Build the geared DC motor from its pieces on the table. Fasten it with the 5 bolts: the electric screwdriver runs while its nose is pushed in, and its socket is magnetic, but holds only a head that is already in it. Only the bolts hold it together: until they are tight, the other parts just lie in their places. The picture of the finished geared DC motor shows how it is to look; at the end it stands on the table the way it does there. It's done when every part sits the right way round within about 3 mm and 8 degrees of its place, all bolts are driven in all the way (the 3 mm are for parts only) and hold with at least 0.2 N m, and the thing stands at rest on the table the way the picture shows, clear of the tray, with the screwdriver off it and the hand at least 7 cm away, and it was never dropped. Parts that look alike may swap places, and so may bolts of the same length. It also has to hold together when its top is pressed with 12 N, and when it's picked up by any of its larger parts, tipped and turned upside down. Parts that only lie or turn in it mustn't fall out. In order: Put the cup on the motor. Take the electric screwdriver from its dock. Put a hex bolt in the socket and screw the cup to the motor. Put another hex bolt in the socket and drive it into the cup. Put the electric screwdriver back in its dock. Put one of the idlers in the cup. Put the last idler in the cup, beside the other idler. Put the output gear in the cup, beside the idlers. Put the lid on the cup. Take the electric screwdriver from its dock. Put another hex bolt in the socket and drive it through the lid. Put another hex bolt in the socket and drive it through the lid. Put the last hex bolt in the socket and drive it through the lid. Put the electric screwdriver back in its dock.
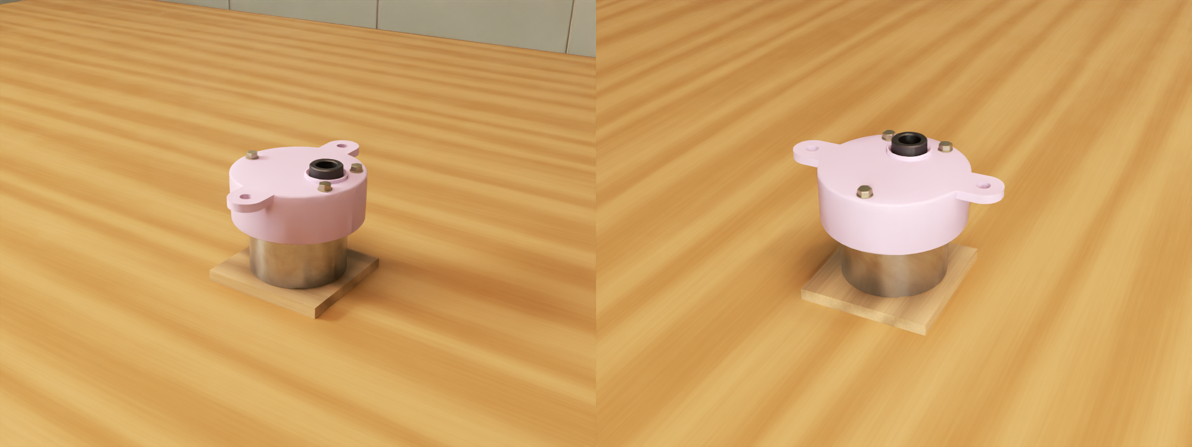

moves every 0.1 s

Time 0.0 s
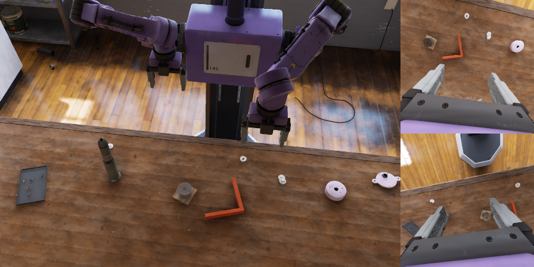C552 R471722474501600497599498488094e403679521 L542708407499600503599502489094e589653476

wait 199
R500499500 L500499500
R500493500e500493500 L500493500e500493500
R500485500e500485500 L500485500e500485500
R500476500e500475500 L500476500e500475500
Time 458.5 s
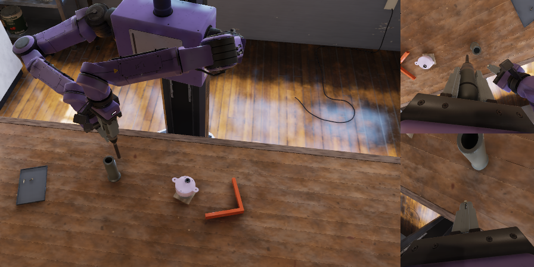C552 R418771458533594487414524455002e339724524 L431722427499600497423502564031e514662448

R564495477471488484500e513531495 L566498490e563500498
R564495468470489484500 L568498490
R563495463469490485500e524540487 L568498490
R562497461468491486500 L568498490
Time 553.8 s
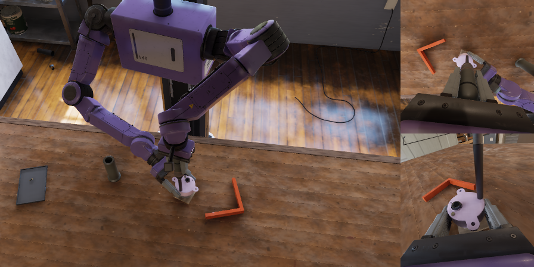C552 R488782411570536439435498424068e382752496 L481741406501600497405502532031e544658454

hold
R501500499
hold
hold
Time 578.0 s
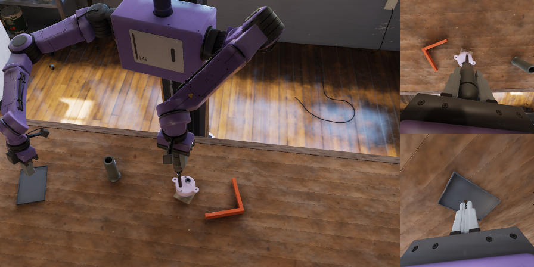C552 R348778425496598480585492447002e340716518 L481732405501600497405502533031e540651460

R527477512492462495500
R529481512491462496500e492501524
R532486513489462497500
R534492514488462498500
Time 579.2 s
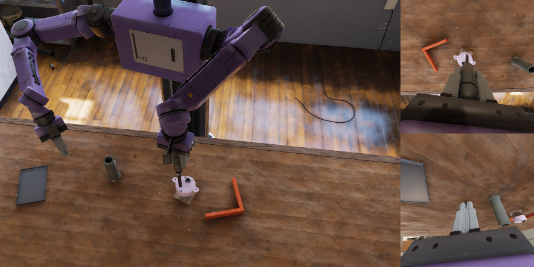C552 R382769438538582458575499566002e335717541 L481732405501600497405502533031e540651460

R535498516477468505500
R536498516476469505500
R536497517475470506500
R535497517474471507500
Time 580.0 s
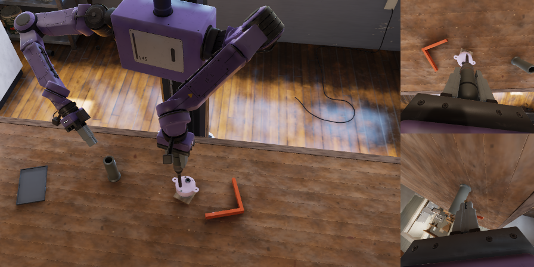C552 R405768449557564448517552584002e335716551 L481732405501600497405502533031e540651460

R536498517473475515500e501506504
R536499516474475516500
R536499513474476517500
R536499507474477517500
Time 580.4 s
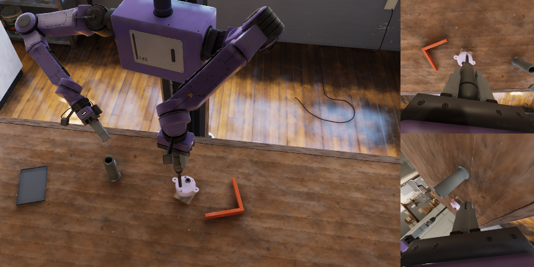C552 R417767454561559447485575565002e335718552 L481732405501600497405502533031e540651460

R535499500473478517500
R535499492473478517500e506524478
R534499486472478518500
R534498482472479518500
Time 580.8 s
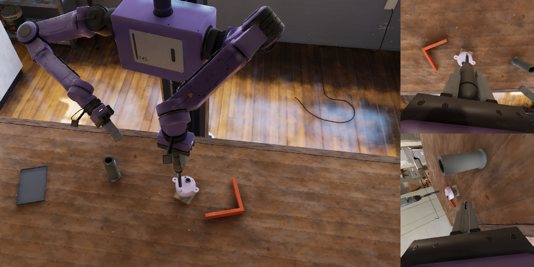C552 R429767453564555446457584533002e336724545 L481732405501600497405502533031e540651460

R533498480472480518500
R534498480472480518500
R533499479471480519500e514523467
R533499480471481519500
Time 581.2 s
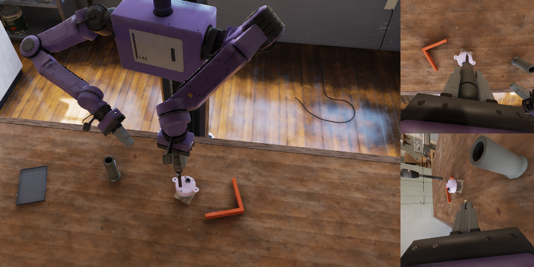C552 R439767446566551444436577495002e340732534 L481732405501600497405502533031e540651460

R533499480471482519500
R533500481471482519500
R533501481470482519500
R532504481470483519500 L499499503
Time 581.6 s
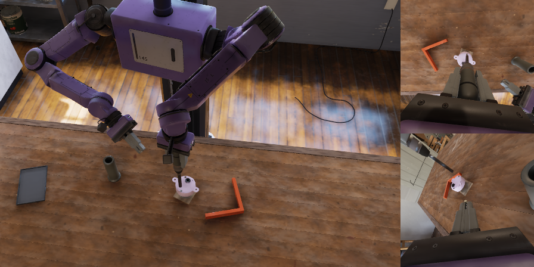C552 R450767440567546442427554458002e345737524 L481732405501600497405502533031e540651460

R532508481470483519500e520513472 L497499507
R531511482471484518500 L493499515
R530513482472485518500 L489498524
R529512482476488515500 L485497533
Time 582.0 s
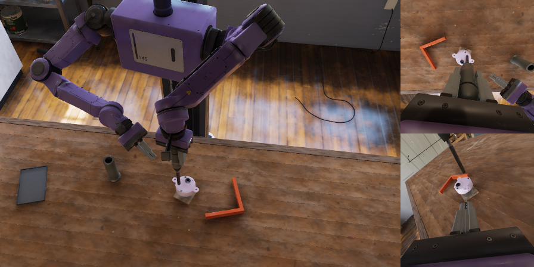C552 R460770433569541440429520432002e352741514 L479732409501600497405502533031e540650461

R528511482480491512500 L482497539501500500500
R525509483487494508500 L482496539
R521507484 L483497537
R516505487497499502500 L487497529
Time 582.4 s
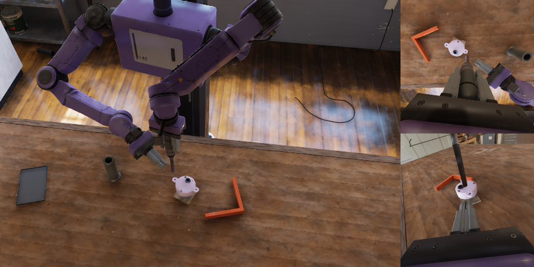C552 R469774427570538439434499424002e359744507 L474731421501600497405502533031e539646466

R511503490 L490498521
R506501494 L494498512
R503500497 L497499506
hold
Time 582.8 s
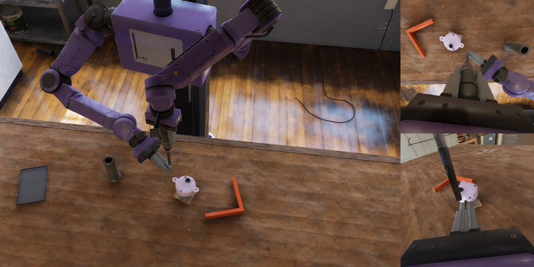C552 R471774425570538439435498424002e362744504 L471731426501600497405502533031e538645468

hold
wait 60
L500499500500498500500
L500500500500493500500
L500500499500486500500
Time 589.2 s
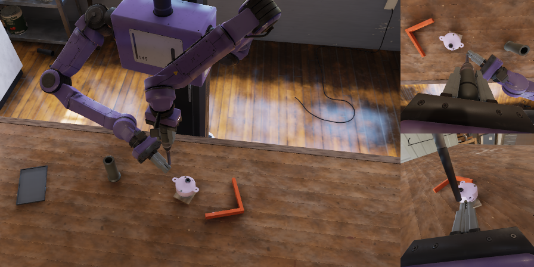C552 R472775425570538439434498424002e362744504 L471731426501600498405502531031e538644468

L499501498500477500500
L499501497499470500500
L499501497499466500500
L499502497500465500500
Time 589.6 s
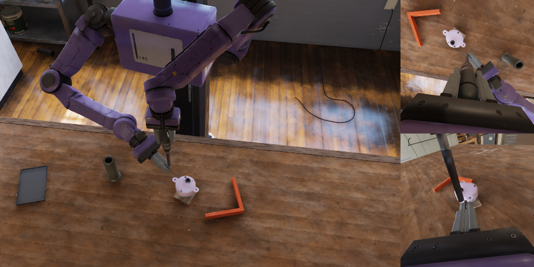C552 R472775424570538439434498424002e362744504 L471732425502600497400502502031e534642470

L499502497500464500500
L499502497500465500500
L500502497500467499500
L500502497500473500500
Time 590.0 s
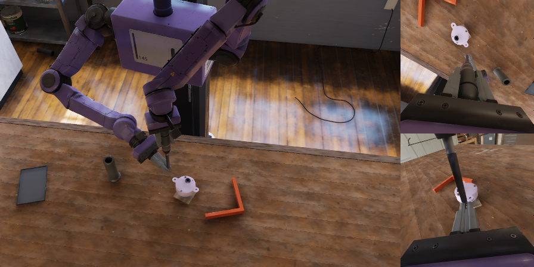C552 R472775424570538439434498424002e362744504 L471733424503600498407502463031e528640474

R500499501 L500502498500482500500
hold
L500501500
hold
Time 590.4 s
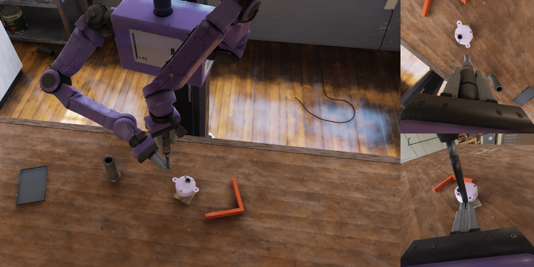C552 R472775425569538439434498425002e362744504 L471734424503600499414502449031e526639474

hold
hold
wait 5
L499500500499506500500
L499500499499513500500
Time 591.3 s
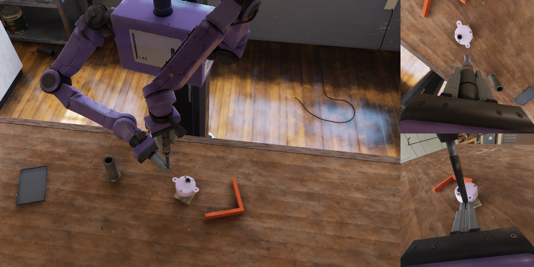C552 R472775425569538439434498425002e362744504 L471734424503600499413502451031e526639474

L500500499499520500500
L501501499500524500500
L501501500500525500500
L500501502499525500500
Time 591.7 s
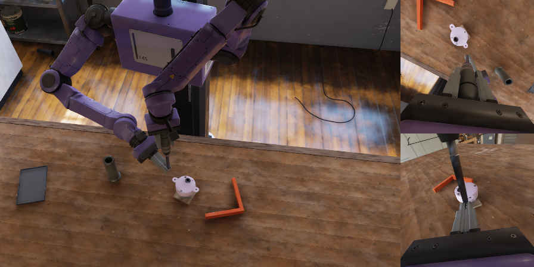C552 R472775425569538439434498425002e362744504 L471734423503600499403502475031e529641471

L499500502499525500500
L497500502499525500500
L497501500500525500500
L498501498500525500500
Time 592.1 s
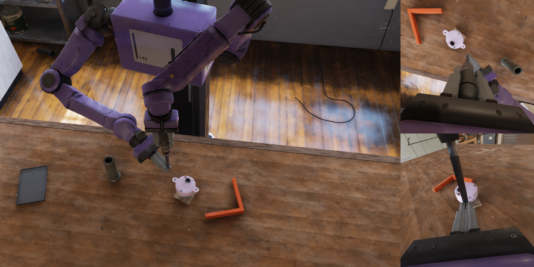C552 R471775425569538439434498425002e362744504 L470734424503600497400503503031e532643469

R500499500 L500501497501525501500
L501500499500525501500
L501500500500524501500
L501499502499524501500
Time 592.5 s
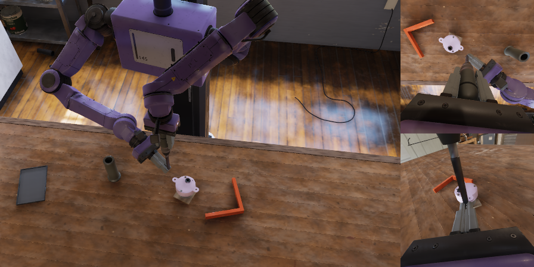C552 R472774425569538439434498425001e362744504 L470734424501600498405502530031e536646465

L500500502499525500500
L499500502500525500500
L499500501500525500500
L499500500500524500500
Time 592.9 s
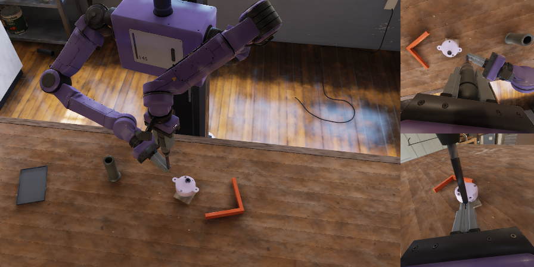C552 R472775425570538439434498424002e362744504 L470734424500600497417502556031e538648463

L499499500500524500500
L500499500500525500500
L500500500500525500500
L500500500500525501500
